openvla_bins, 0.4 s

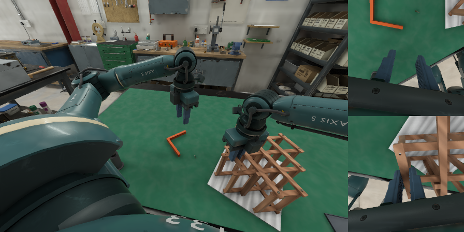R 207 136 433, 0 79 62, 97 -15 19, 13. L 33 5 492, 1 79 61, 48 54 -70, 37. Base. Head 42 38. Camera 579, 0 -79 -62

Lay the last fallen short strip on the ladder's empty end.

128 143 141 129 127 129 0 128 128 128 128 128 128 85 128 128 128 128 128
